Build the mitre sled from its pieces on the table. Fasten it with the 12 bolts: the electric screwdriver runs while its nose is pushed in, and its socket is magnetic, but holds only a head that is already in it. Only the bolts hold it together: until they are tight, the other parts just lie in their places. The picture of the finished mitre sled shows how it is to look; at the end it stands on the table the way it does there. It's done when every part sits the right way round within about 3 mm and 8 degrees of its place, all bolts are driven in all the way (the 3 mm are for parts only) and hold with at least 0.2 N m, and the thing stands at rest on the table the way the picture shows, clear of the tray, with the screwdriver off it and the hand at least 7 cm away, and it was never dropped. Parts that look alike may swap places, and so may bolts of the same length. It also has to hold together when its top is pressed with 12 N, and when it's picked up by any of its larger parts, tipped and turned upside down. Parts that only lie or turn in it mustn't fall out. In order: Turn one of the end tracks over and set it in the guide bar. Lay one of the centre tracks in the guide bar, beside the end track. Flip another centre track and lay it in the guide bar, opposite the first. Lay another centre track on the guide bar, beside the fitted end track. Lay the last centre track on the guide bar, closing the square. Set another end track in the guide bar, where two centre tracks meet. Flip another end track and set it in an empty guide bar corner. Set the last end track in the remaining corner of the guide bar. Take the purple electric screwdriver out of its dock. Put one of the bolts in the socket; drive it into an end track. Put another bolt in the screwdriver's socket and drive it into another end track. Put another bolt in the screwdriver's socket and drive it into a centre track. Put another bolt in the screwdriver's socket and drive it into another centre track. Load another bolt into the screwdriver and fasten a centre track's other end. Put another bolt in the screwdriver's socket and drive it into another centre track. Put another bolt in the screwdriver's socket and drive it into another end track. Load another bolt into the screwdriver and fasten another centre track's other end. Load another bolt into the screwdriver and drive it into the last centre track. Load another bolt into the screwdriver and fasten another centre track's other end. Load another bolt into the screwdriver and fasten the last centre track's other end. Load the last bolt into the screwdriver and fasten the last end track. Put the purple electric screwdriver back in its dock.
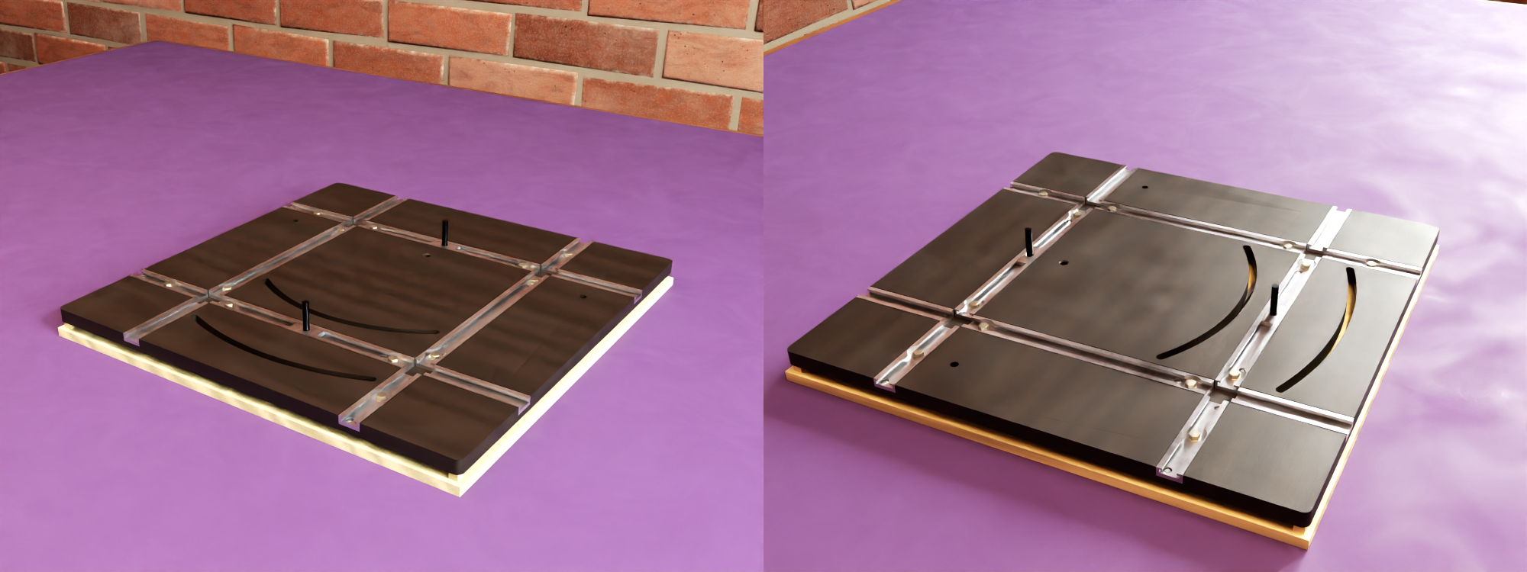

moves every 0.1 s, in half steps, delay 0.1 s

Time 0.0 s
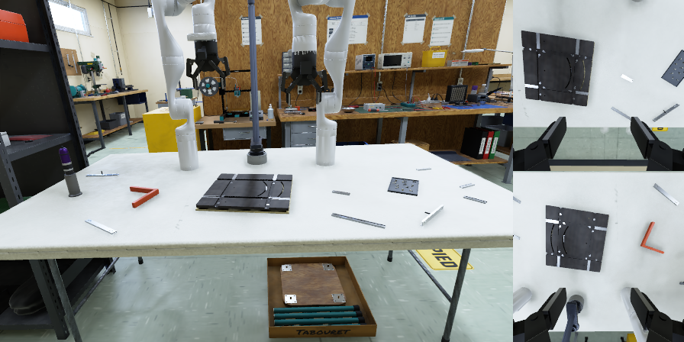C519 R459513507499600500400499502085e414432571 L538527486500600500600500498085e581435551

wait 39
R496504498500500500460 L502504500500500500460
R487512491500500500460 L508516501500500500460
R476522482500502500460 L518532503500496500460
R462536471500506500460 L528552502500488500467
R449548462500518500469 L538568501500478500500
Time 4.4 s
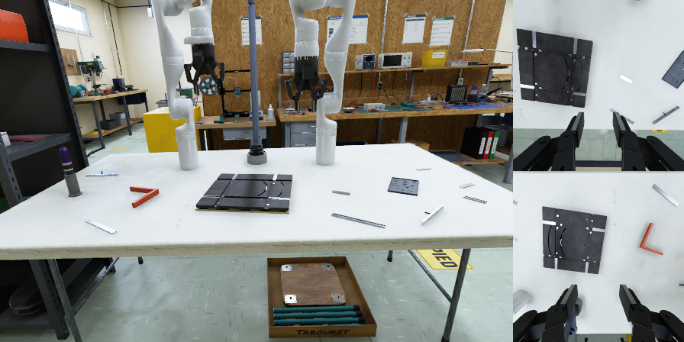C519 R457515505499600500400499502060e413432571 L539531486500600500600500499042e581435551

R442556455500532500500 L544584502500462500500
R438560451500546500500 L548590504498452500500
R434562449500552500500 L548592504498448500500
R434560449498556500500 L548590504498446500500
R432560447498556500500 L548592504500446500500
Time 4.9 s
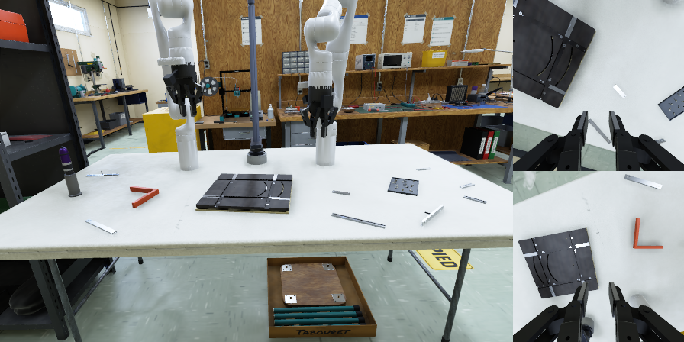C519 R440532492499600501408499538030e413433564 L552555487500600500592500538030e582435548

R434560447498556500500 L548592504500448500500
R434562447500556500500 L548594504498448500500
R436562447498556500500 L546592504498448500500
R434562449498556500500 L546592504498448500500
R434560451498556500500 L543588505498452500500
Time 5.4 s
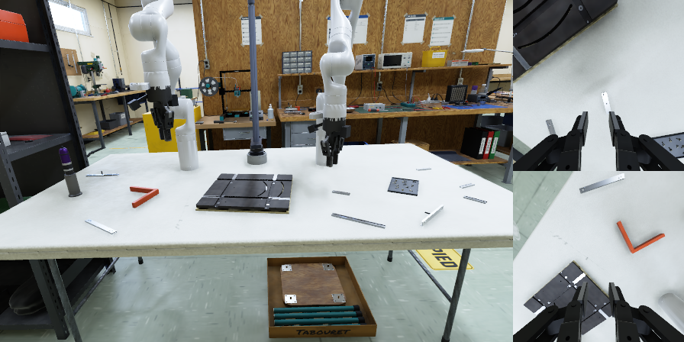C519 R422548478499600501439499579030e411436550 L565580488500600501563499577030e583440537

R434560449498556500500 L532576503498466500500
R436562447498556500500 L524558502498482500500
R434562447500556500500 L516540501
R434562449500556500500 L510526501500498500500
R434562449498556500500 L504514500
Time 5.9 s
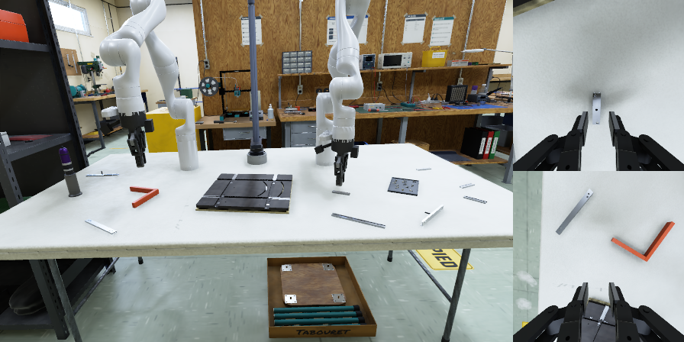C519 R404565464500600502488498599030e408443532 L572597489500600500545500589030e584446523

R434564449498556500500 L502508500
R432564449498556500500 L502504500
R436566451498554500500
R436566451498552500500
R442566457500542500500e487558439
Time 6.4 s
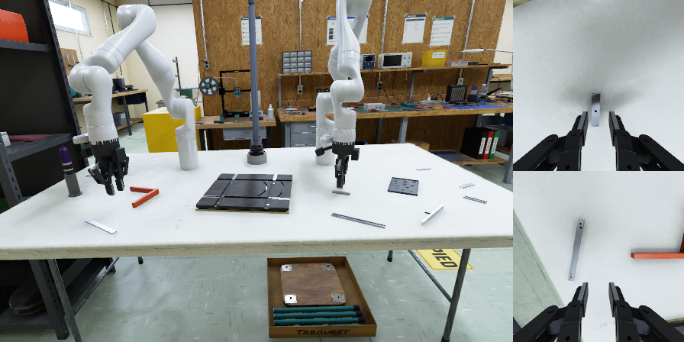C519 R386582451501600501539499592030e403455514 L572598489500600500545500589030e584448521

R453562464500528502500
R468554473498514502500
R481538484
R489524493498500500500
R496512494
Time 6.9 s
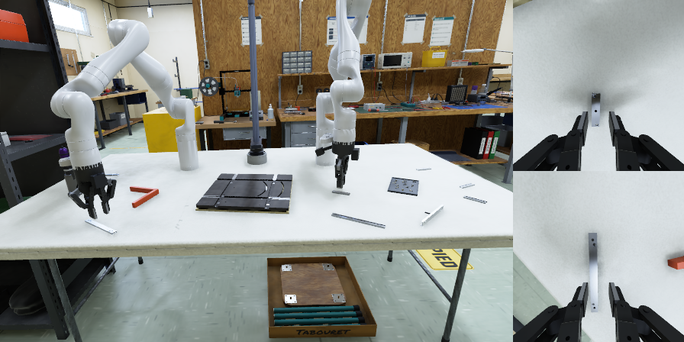C519 R376596443500600501555499583030e399468502 L572598489500600500545500589030e584448521

R496508496
R498506498
hold
hold
hold
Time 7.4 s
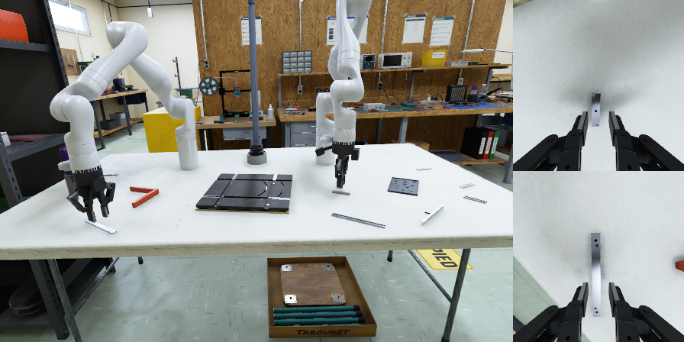C519 R375598443500600501555499583030e398470501 L572598489500600500545500589030e584448521

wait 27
R500498500 L498502500
R500486500 L492510501
R500470498 L484522501500504500500
R504448500 L486526503
R513434507500500498500 L490524503
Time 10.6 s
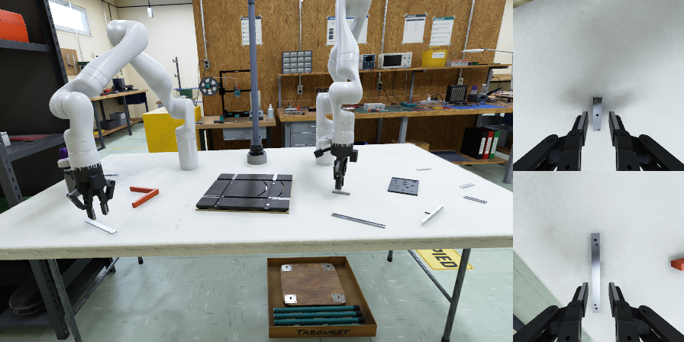C519 R375595443500600500555499583030e398468502 L571600489500600500546500589030e583449519

R541432517499496490500 L496516500498502500500
R569442531500492480500 L496510500
R588452541500488470500 L500506500
R590450541497488462500 L500504500500500500479
R589452539496486456500
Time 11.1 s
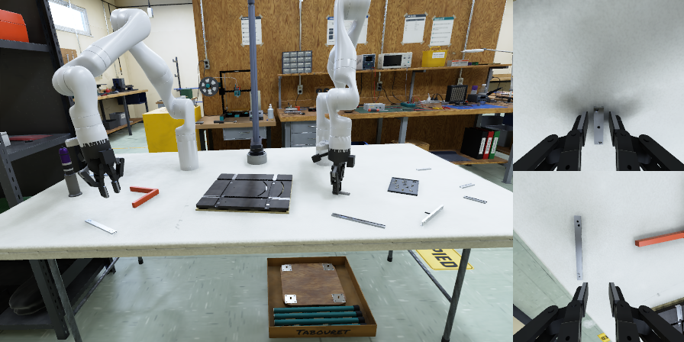C519 R389579448513599500550493586030e397458513 L569605489500600500547500588030e581451515

R591454539496484454500
R591454539494486454500
R592452541492486452500e462490529
R588450541492486452500
R587450539490488455500 L500502500500500500495
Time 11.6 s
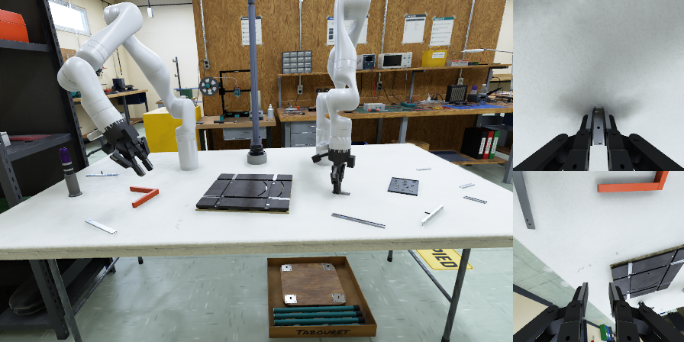C519 R413566459550587499533482593030e387452523 L569605489500600500547500588013e581451515

R589450539490488455500
R590450541488488453500
R588452541488490453500
R588450541488492453500
R588450541486492453500
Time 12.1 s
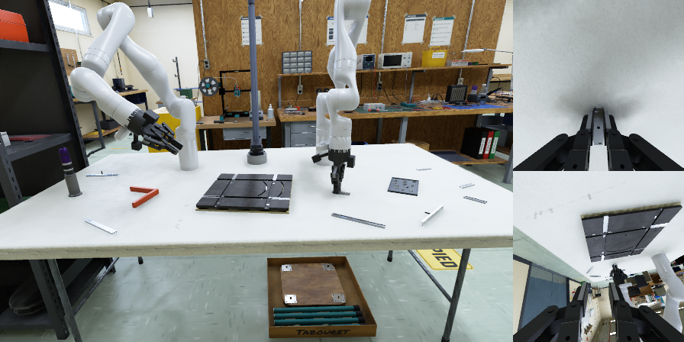C519 R436553470580560499515482597030e378452529 L569605489500600500547501588013e581451515

R586450541484494455500
R585450539484496455500
R587450539486496453500
R589454537486496455500
R591458533485498459500
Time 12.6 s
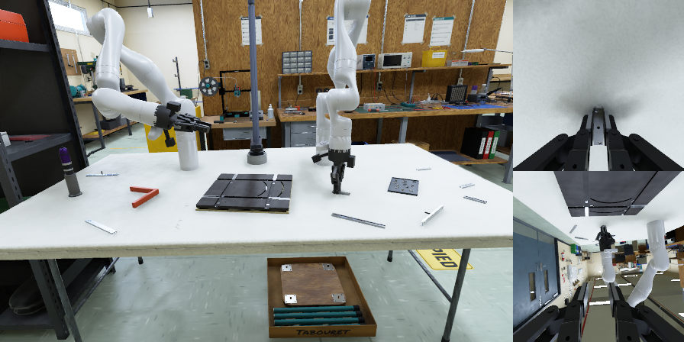C519 R460540481597524499503492600030e368458527 L569605489500600500547501588013e581451515

R586470525489500469500
R574482516494500480500
R555492508
R536498503
R522502498500502498500
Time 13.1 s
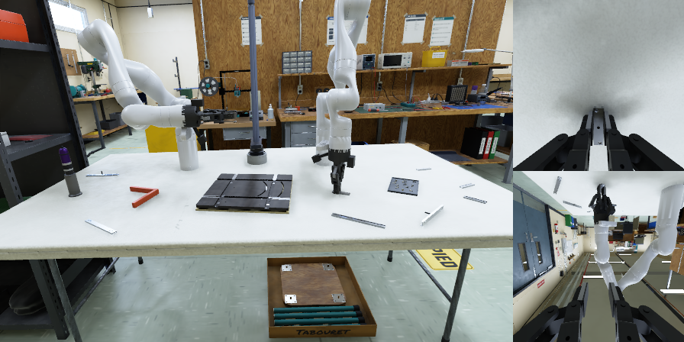C519 R480533486600501499501500600030e366468517 L569605489500600500547500588013e581451515

R514502499
R508502499
R504500500
R502500500
hold
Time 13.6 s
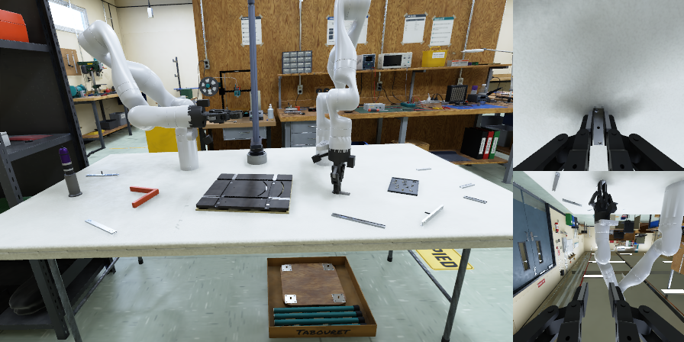C519 R484533486600500499501500600030e367469515 L569605489500600500547501588013e581451515

hold
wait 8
L500494500
L500480500
L498456498
L494434500e503462560
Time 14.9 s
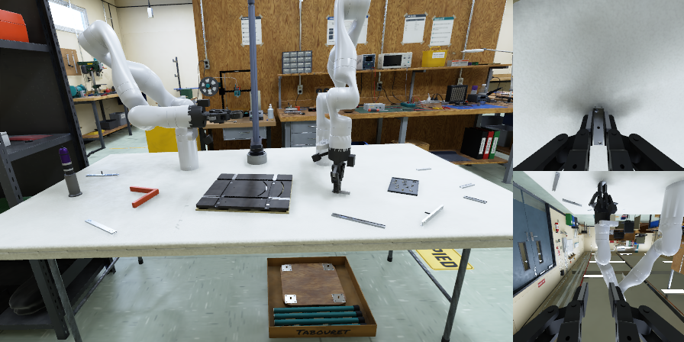C519 R484533486600500499501500600030e367469515 L569603489500600499547501588013e581450517

L482418499501496508500
L460414499502492526500
L446418498505488540500
L437426495506486548500
L435434495506486550500
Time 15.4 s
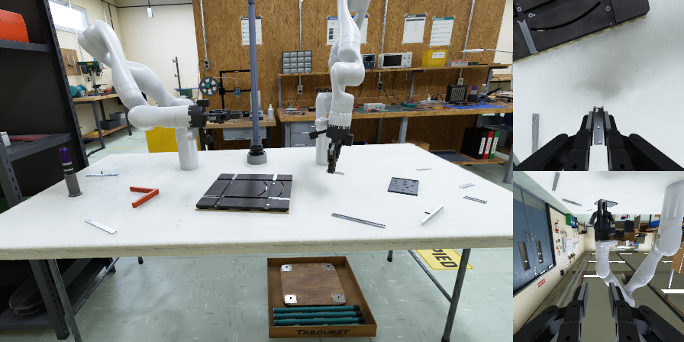C519 R484533486600500499501500600030e367469515 L562583489485599500542507590013e590441534

L433434495508486553500
L429430496509486555500e571514508
L425426494511486559500
L421422494511486561500
L421420492513486563500
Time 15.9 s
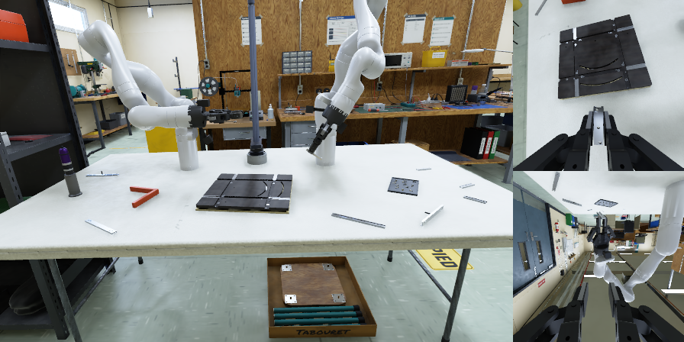C519 R484533486600500499501500600030e367469515 L544564488443582501525516596013e607442540

L421418492515488565500
L423418492517490565500e585562455
L423418492517490563500
L419422495519492563500
L413430495519494563500
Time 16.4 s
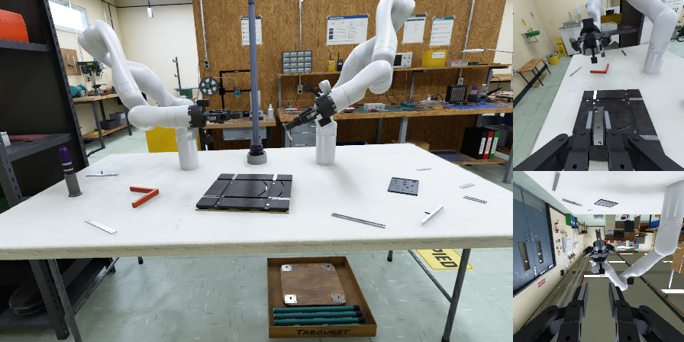C519 R484533486600500499501500600030e367469515 L523542486408540502507511599013e626454531

L413446497516496553500
L420464500511498537500
L436482501508498521500
L456494502505498510500
L474498502
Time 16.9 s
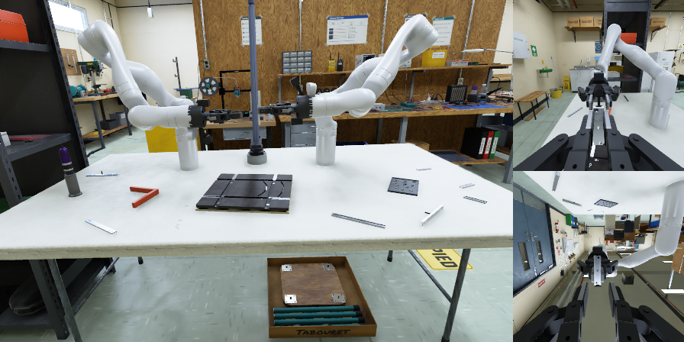C519 R484533486600500499501500600030e367469515 L502530486400502503503500600013e636478511

L484500501
L490500501
L494500498
hold
hold
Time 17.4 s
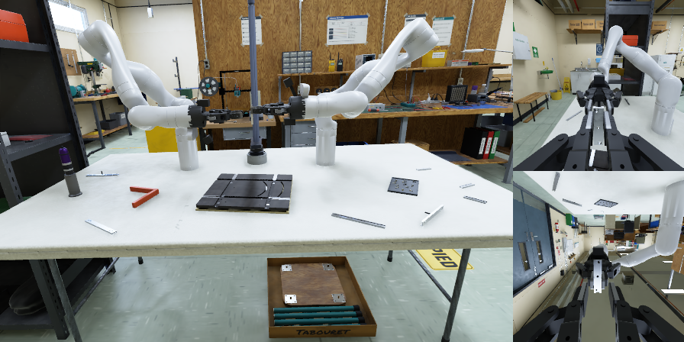C519 R484533486600500499501500600030e367469515 L498529486400501502502499600013e634480508

hold
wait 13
R504504500
R516512499
R528518498
R530516498502500498500
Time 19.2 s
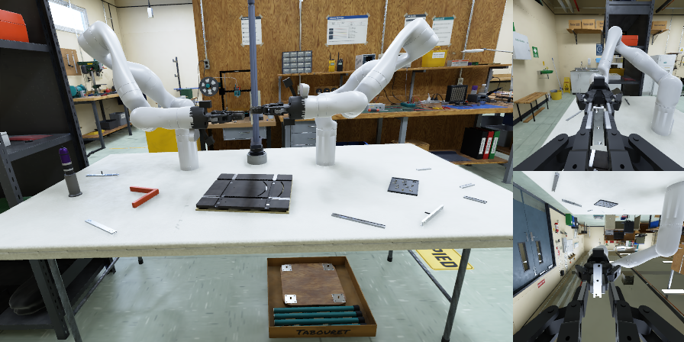C519 R486534486600500499501500600030e368470513 L497529486400501502502499600013e634480508

R524510498
R516504499
R510502499
R506502500
R504500500
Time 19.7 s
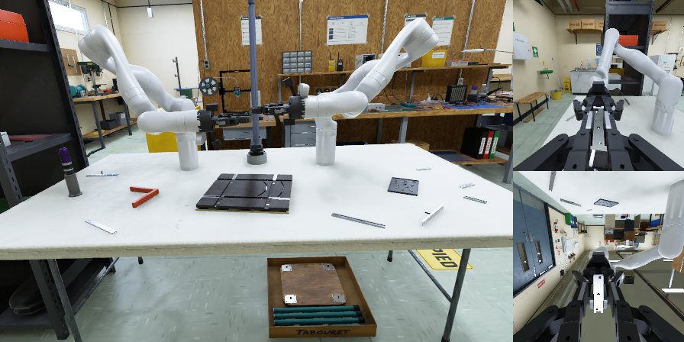C519 R491536485600499499501500600030e370473508 L497529486400501502502499600013e634480508

hold
hold
R500500500
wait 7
R500500500500500500479
hold
hold
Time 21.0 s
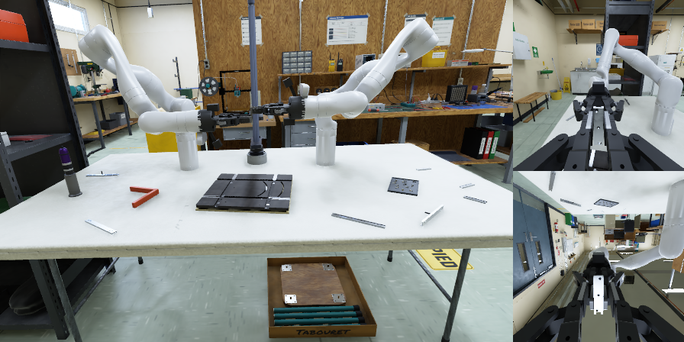C519 R491536485600499499501499600030e370474508 L497529486400501502502499600013e634480508

hold
hold
hold
R500500500500500500495
R500500500500500500504
hold
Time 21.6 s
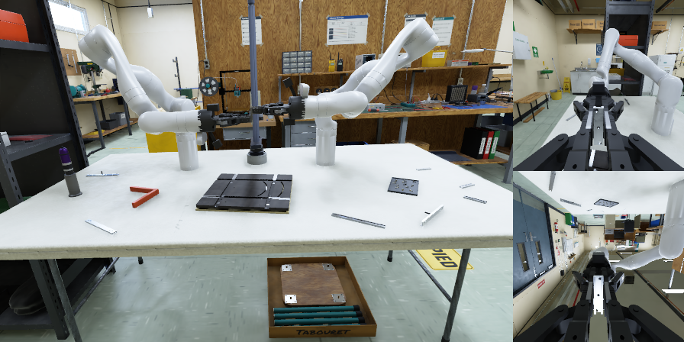C519 R491536485600499499501500600013e370474508 L497529486400501502502499600013e634480508

hold
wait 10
L500500500498500500517
hold
hold
hold
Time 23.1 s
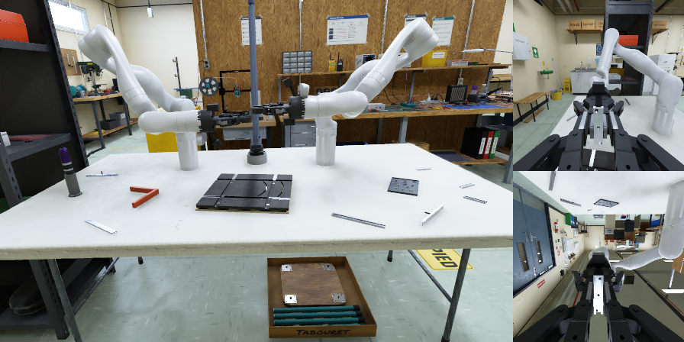C519 R491536485600499499501500600013e370474508 L497529486400501502502500600028e634480508

L502500500
L516500501
L530500500
L536500497
L530502500
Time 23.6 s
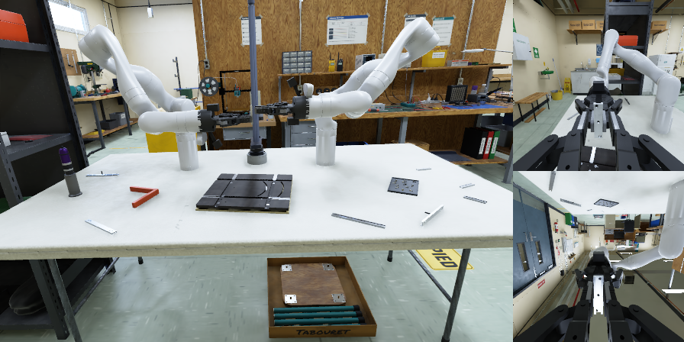C519 R491536485600499499501500600013e370474508 L501529486400501502502500600030e636479510

L518500499
L506500500
hold
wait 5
R498502500 L502500500
R495510506 L512500499
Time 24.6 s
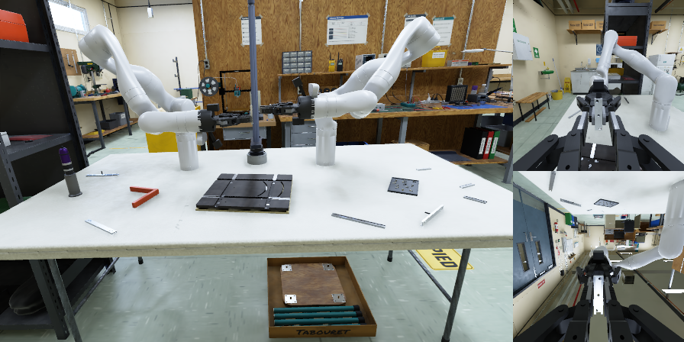C519 R491536485600499499501500600013e370474508 L505530486400501502502500600030e638479512

R487522517500500502500 L524500500
R478540528501502514500 L540500499
R471556536502502528500 L550502498
R467562543503500542500 L543510490
R465566543505500556500 L529520484
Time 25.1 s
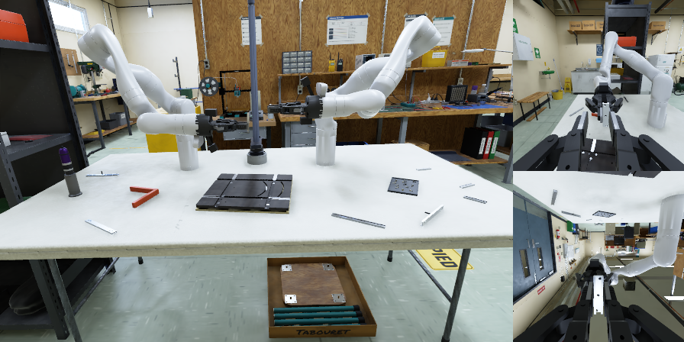C519 R488543490600505498502499600013e369471511 L511529486400501502502500600030e642477517

R463566543505502562500 L528534474498502494500
R463566543505504564500 L537548463495502484500
R463564541503504562500 L545556460489502469500
R465560539503504560500e615428585 L551560458484502457500
R471550534502504552500e612446573 L547554460484504457500
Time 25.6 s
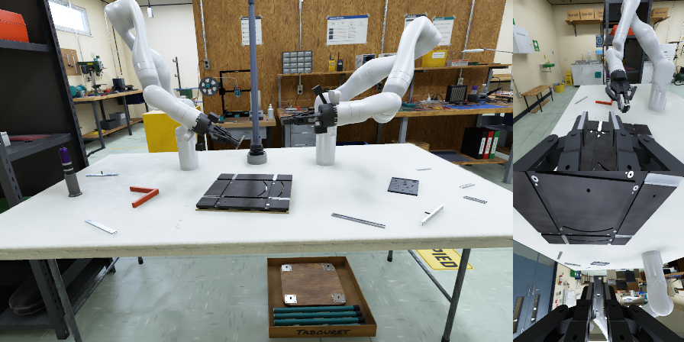C519 R478562502582558497506497600013e389446533 L523540478401512502502504600030e641476518

R476540528501504542500e593462561 L539548465487504461500
R478536526501502538500e576476550 L532542471487504465500
R480534524501502536500e566482541 L532536471489504469500
R482528520501504532500 L528532476492504473500
R483526517500504526500e548492526 L524528480492504475500
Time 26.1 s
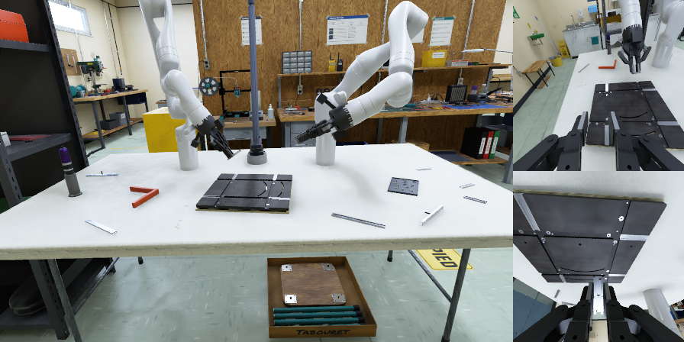C519 R471574510554584496510498599013e412437547 L533552469411545502509514599030e630464520

R485524517500502524500 L523528482492504477500
R486524519502502526500 L524526480492504477500
R485524517500502526500e552498520 L522526480494506476500
R485526517500502526500 L522526480494506476500
R485526517500502526500e562504517 L522528480494506476500
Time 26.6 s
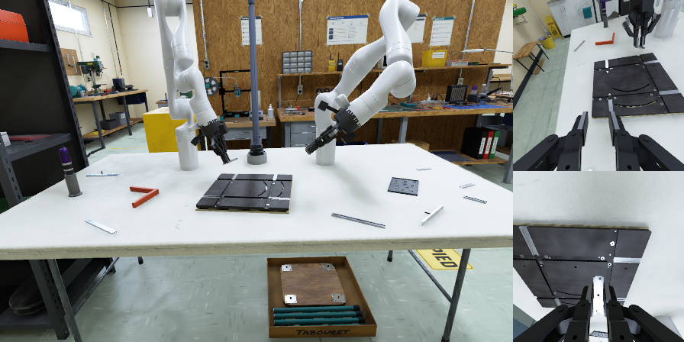C519 R467580514533594495513500599013e423436553 L540560463422563502517518597030e621459520

R487526515500502526500 L524528480494504476500
R487528515500502526500e574510516 L522528480494506478500
R485530517500502526500 L526530476494506474500
R480542522500504526500 L539546465491510461500
R478552524498504526500 L552560454488516449500
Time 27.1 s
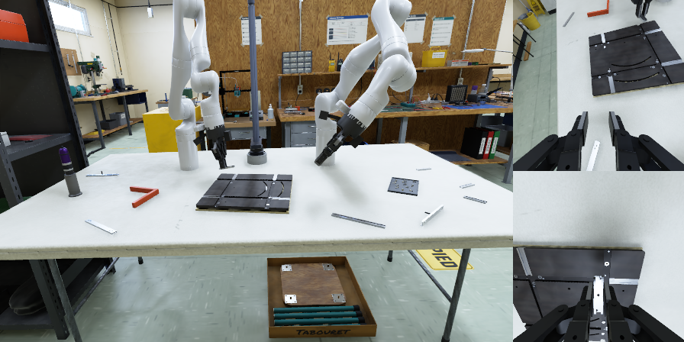C519 R463586518514599495515503599013e440437557 L546566459435576502525519595030e613457517

R482544522499502516500 L560566449489518443500
R491528513 L560566449491518443500
R497518508 L558568451493518442500
R496512504 L557572455496518446500
R498508502 L543566464497514462500
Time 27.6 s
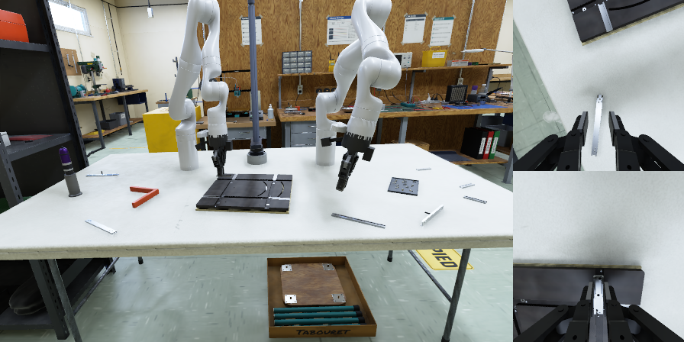C519 R459596523500600494516506599013e452442554 L562584445481598501548509588030e592460506

L534554473498508476500
L523540484
L507526493
L508516497
L502510498
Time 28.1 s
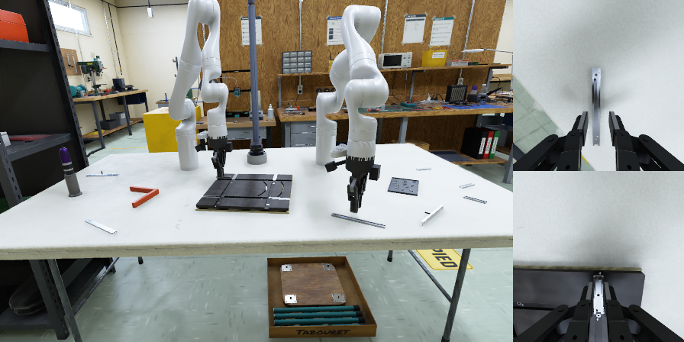C519 R459597523500600494516506599013e453443553 L570597439500600501554500584030e583467498

L502506498
hold
L500502500
hold
hold
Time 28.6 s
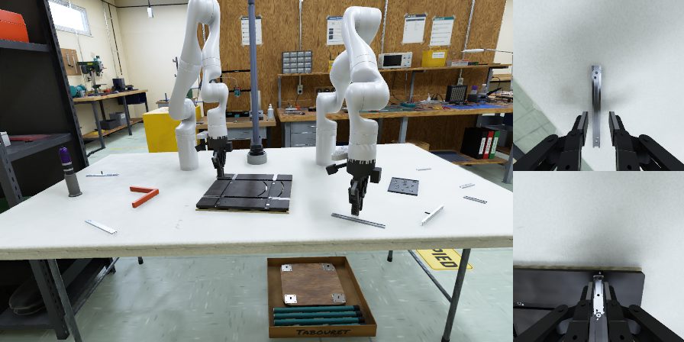C519 R459597523500600494516506599013e453443553 L570598438500600500554500584030e583468497

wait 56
R498502500 L500502500
R498508498 L502514496
R498512498498498502500 L504526494
R500510498 L504530494500502500500
R500506500 L502522494e493510491
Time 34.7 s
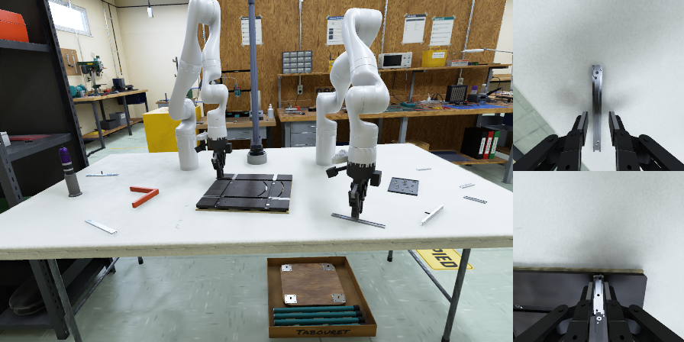C519 R459598523499600494516506599013e454444551 L570600438500600500554500584030e583470495

R500504500 L500516498
R500502500 L498510500
R500502502 L500504498
L500504498
R500502504502500500500
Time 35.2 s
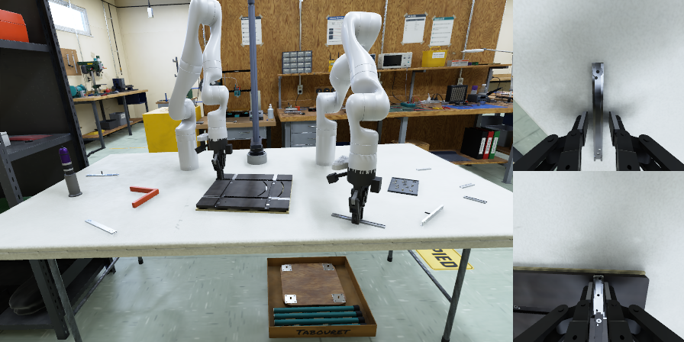C519 R459599523499600493515507599013e454444551 L570605437500600500555500583030e582472494

R500502504504500500500
R500502502506500500500
R500504500508500499500
R500504498508500497500
R500504498506500500500
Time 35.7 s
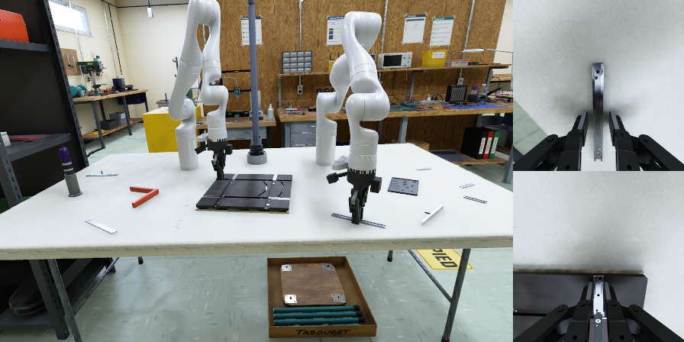C519 R459599523499600497515503599013e453444548 L570605437500600500555500583030e582472494

hold
R500502500500500500500
hold
hold
hold
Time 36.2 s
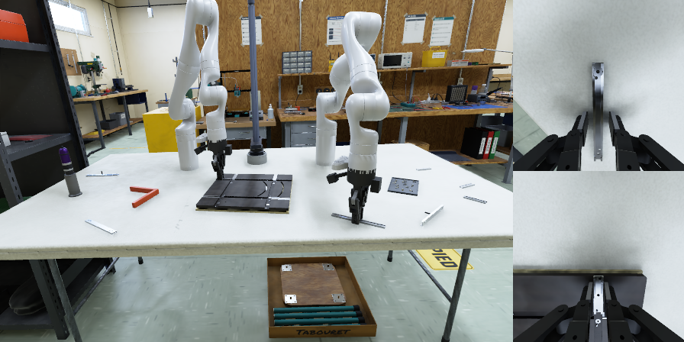C519 R459599523500600501515499599013e452445546 L570605437500600500555500583030e582472494

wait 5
R500502500500500500514
R500502500500500500511 L500502498
L500498498
R500496498 L500496498
R500484500 L500496500500500500479
R502482498
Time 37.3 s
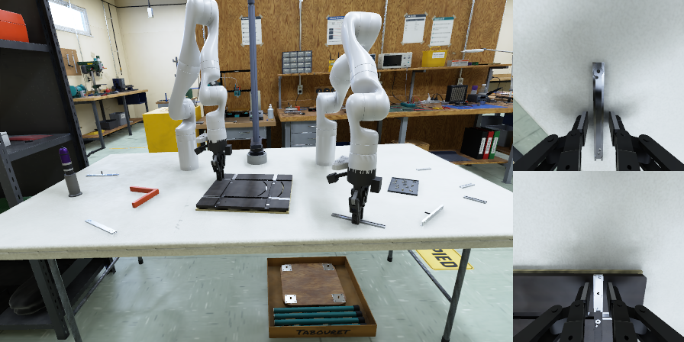C519 R459599523500600501515499599024e452445546 L570605437500600500555500583030e582472494

R500484500
R500490500
hold
hold
L500500500498500500495
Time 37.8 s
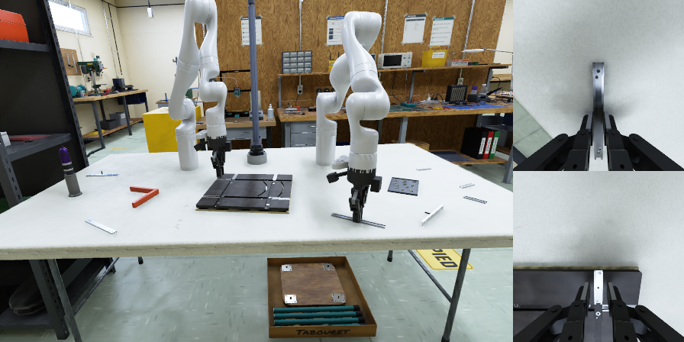C519 R459596522500600501515499599024e450443550 L570604437500600500555500583013e582472494

L500500500500500500504
L500500500500500500500
hold
hold
hold
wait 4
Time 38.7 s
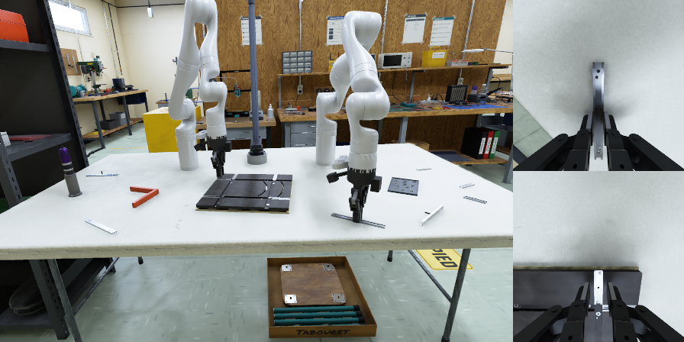C519 R459596522500600501515499599024e450443550 L570604437500600500555500583013e582472494

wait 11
R498498498500500500506 L500498500
R494488495 L496488504
R487476487 L491472509
R469472468500502500500 L478452520500498500500
R450476450500504500500 L465440537502496500500
R431484435500508500500e470500472 L448444552502494498500
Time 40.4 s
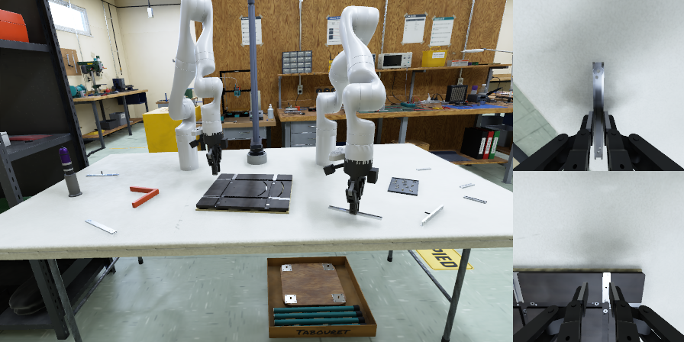C519 R454591518500600500516500599030e446441552 L567597440500600500554500584013e581468497

R424492428500510500500 L435458567502490498500
R419498422500512500500 L426476578504488500500
R421500422500514500500 L426486578502486500500
R422500424500514502500 L426496580502486500500
R422498424500512502500 L426500582504488500500
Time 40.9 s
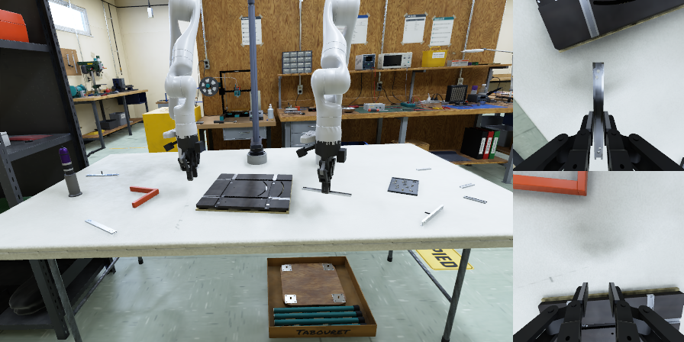C519 R434589498501600500526500596030e438442541 L549589459501600501545498589013e571456510

R419500422500512500500 L424498578504488500500
R420500424500514500500 L422500581502488500500
R420502426500514500500e477528444 L420500581502488500500
R420502424500514500500 L424500580502486500500
R419502422500514500500 L424498578502486500500
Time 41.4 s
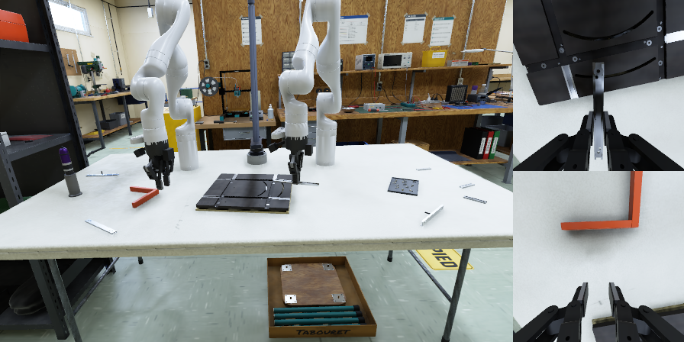C519 R415589480500600501537499593030e430448526 L531589478501600504536496593013e558451520

R419498422500512500500 L424498580502488500500e451490542
R422498424500512500500 L424498580502488500500
R421500422500514500500 L424500582502486500500
R421506422500514500500 L424504582502488500500
R420510424500512500500 L424508578502488500500
